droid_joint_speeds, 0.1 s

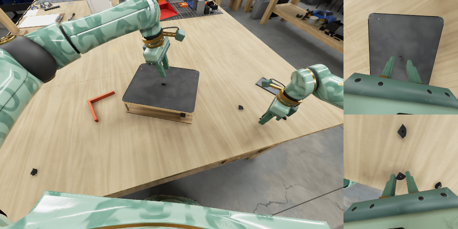R joints 76 61 -79 96 -128 95 -48, 494 -353 802, -3 6 -100, 80 -60 -6, 27. L joints 94 22 -79 76 115 -100 -20, 603 75 931, 10 -20 -97, -96 24 -15, 32. Torso joints 258. Base. Camera 170 6 1279, 54 5 -84, 9 -100 0

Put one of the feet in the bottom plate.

[-0.02, -0.32, 0.34, -0.29, 0.50, 0.31, 0.87, 0.78, -0.61, 0.58, 0.56, 0.99, -0.67, 0.97, -0.93, 0.70, 0.000, 0.000, 0.000, 0.00]
